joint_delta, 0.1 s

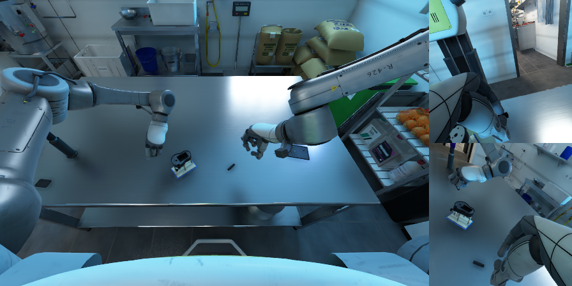R joints 108 65 -118 135 -138 31 -95, 450 -128 202, -4 10 -99, 80 61 2, 0, tips 18 39 122, 19 62 124, 7 47 80, -11 43 72. L joints 77 45 -104 72 -61 103 52, 494 269 113, -21 36 -91, 97 18 -15, 0, tips 18 -41 122, 20 -60 123, 7 -48 68, -11 -47 60. Torso joints 733. Base. Head 0 52. Camera 131 0 664, 61 0 -79, 0 -100 0

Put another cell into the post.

Rt500501500i500499500m500500500r500500500 L503474510477545491600500t500494498i500505497m500500500r500500500 B500500500
